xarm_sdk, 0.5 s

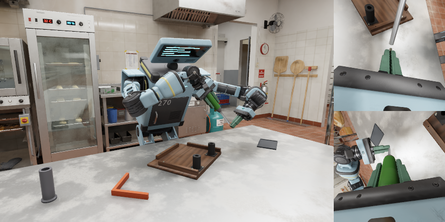R 486 48 254, 11 63 -77, -6 -77 -64, 33. L 503 167 125, -14 -72 -68, -98 18 1, 3. Base. Camera 1323 -665 421, -87 45 -19, 46 89 -1
right.set_servo_cartesian([485.9, 47.8, 253.6, -140.1, -3.0, -6.6])
right.set_gripper_position(255)
left.set_servo_cartesian([503.1, 166.7, 124.9, 178.8, -47.2, -99.3])
left.set_gripper_position(20)
base.move(0.0, 0.0, 0.0)

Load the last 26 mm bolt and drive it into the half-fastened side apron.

right.set_servo_cartesian([485.4, 47.5, 254.4, -140.0, -3.1, -6.6])
right.set_gripper_position(183)
left.set_servo_cartesian([504.3, 162.2, 130.7, 178.8, -47.2, -99.4])
left.set_gripper_position(43)
base.move(0.0, -0.1, 0.0)
